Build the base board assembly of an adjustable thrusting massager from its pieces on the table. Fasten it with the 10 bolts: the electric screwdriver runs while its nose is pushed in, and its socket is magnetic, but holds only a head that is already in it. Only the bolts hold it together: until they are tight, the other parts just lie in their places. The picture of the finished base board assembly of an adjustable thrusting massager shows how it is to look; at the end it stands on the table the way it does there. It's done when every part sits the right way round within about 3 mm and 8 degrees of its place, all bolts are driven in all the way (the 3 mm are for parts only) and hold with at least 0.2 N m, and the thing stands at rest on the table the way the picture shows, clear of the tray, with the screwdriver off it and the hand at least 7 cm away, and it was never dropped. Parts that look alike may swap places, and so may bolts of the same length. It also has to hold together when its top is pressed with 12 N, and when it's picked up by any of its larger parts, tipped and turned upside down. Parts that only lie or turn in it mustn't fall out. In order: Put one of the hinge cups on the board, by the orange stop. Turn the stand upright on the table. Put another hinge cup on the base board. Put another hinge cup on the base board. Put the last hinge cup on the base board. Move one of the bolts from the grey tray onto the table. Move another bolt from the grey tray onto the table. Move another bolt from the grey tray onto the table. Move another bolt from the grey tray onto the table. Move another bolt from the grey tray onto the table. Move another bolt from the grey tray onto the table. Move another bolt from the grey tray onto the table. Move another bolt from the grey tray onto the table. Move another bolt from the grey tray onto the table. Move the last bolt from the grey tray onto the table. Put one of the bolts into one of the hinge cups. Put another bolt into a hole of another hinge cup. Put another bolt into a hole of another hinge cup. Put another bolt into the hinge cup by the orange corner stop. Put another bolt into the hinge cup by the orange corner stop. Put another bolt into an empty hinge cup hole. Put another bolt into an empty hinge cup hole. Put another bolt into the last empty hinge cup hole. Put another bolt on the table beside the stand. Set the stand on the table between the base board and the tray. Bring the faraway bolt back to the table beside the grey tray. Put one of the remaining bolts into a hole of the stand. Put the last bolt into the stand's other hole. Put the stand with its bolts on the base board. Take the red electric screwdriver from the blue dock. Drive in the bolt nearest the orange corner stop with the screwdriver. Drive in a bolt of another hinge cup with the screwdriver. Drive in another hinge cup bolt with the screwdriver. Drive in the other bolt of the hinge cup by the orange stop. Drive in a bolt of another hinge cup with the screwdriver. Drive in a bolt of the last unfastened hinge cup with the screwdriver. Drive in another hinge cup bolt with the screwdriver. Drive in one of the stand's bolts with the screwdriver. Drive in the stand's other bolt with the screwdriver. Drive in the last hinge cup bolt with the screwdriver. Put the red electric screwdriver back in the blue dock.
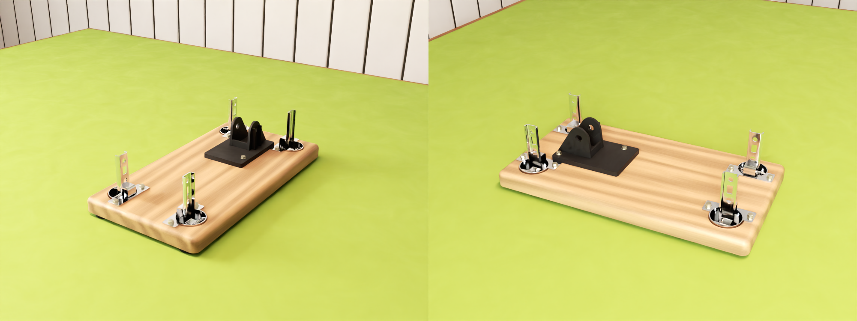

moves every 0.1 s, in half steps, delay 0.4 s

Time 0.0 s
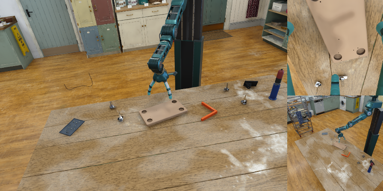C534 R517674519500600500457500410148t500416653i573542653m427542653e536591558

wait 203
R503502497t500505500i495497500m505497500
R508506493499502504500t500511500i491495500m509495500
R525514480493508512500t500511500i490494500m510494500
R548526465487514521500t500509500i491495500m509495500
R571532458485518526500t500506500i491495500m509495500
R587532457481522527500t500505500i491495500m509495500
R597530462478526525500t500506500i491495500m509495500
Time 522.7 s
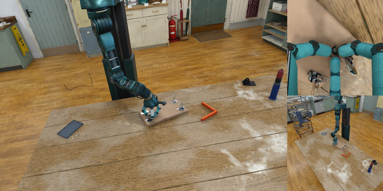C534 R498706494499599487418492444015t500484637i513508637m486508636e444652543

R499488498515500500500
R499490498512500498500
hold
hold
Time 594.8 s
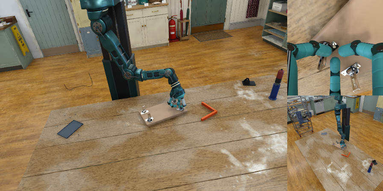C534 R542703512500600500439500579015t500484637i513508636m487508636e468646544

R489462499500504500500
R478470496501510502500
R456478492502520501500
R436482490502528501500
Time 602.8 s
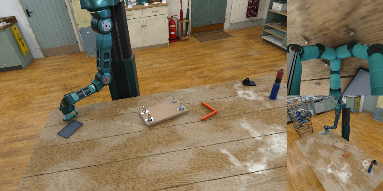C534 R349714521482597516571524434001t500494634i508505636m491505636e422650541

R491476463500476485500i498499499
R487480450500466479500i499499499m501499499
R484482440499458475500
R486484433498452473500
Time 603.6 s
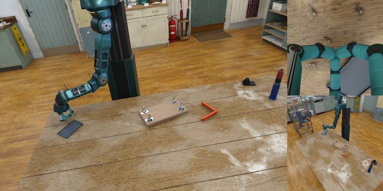C534 R347707510494599514588512454001t500493636i508505636m492505636e416648537

R482500426484450474500t500501499i499499499
R487508443487462479500i499499499
R491514465492476488500i499499499
R497514484494488495500i499499499
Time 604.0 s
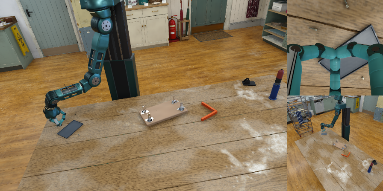C534 R344704494512599510599489493001t500493635i508505636m492505636e406643528

R499510496i499498499
Rm501499500
Rm501499500
Rm501499500
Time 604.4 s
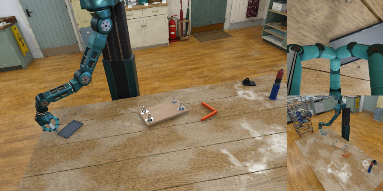C534 R341706481524597508594474522001t500493635i508505636m492505636e395635521

Rm501499499
Rm501498499
Ri499498500
hold
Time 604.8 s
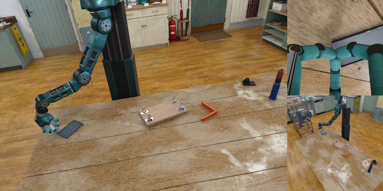C534 R341707481525597507594475524001t500493635i508505636m492505636e395634521

hold
Rm501498499
Rm501498499
Rm501498499
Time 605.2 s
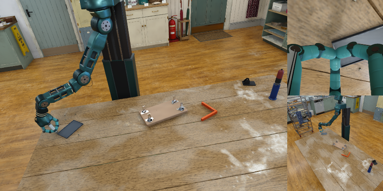C534 R341707481525597507594475524001t500493635i508505636m492505637e395634521

Rm501498499
Ri499498499m501498499
Ri499498499m501498499
Ri499498499m501498499
Ri499498499m501498499
Ri499498499m501498499
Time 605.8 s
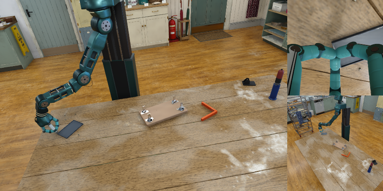C534 R341707481525597507594475524001t500493635i508505637m492505637e395634521

Ri499498499m501498499
Ri499498499m501498499
Ri499498499m501498499
Ri499498499m501498499
Ri499498499m501498499
Ri499498499m501498499
Ri499498499m501498499
Ri499498499m501498499
Ri499498499m501498499
Ri499498499m501498499
Ri499498499m501498499
Ri499498499m501498499
Ri499498499m501498499
Ri499498499m501498499
Ri499498499m501498499
Ri499498499m501498499
Rt500501500i497498498m503498498
R505506503t500502499i496498497m504498497
R511510503
R514512504m504497497
R512512505
R512512505
R512512505
R507510504
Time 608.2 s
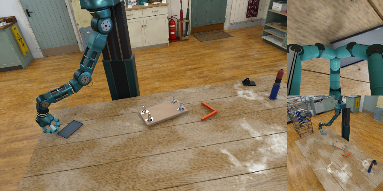C534 R342708481525597507594474524001t500493636i508505637m492505637e396635522

R502508501
R500506500
R500504500i496498496
R498502501
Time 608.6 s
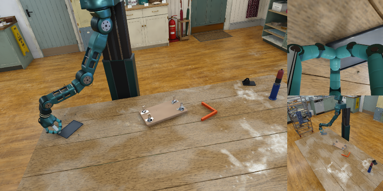C534 R345711482525597507594475524001t500493636i508505637m492505637e398637523

R496500499
hold
R496498499
R496498499
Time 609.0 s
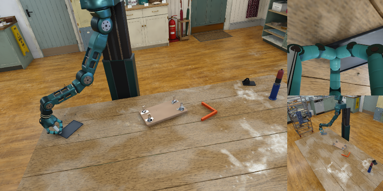C534 R345712482525597507594475524000t500493635i508505637m492505637e398637523

R495496497
R495496497
R496496499499500502500
R496496499497500509500
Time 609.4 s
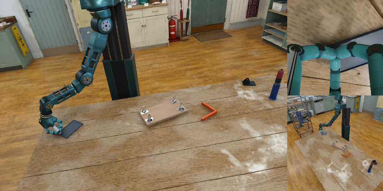C534 R344712482525597507594475524001t500493635i508505636m492505637e397637522

R496498499496500516500
R498498499496500520500
R498498501494500521500
R498500501494500523500
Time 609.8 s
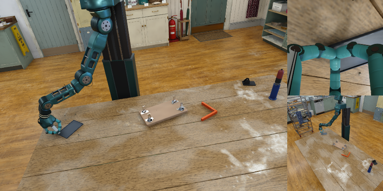C534 R343711482524597506594475524001t500493635i508505636m492505637e397636522

R500502500494500523500
R502502499493500525500
R502502501492500530500
R502502501493500531500
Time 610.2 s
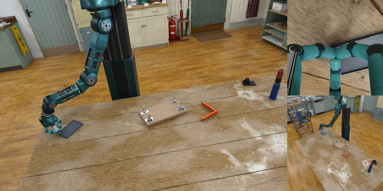C534 R342711481510599503596489525000t500493636i508505636m492505636e403641526

R501502502493500531500
R500502500493500531500
R500504500492500530500
R500504500495500518500
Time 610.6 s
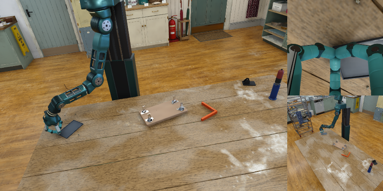C534 R342711481491600498596510525001t500492636i508505636m492505636e412646531

hold
R500504500503500491500
R498502501506500477500
R498502501508500470500
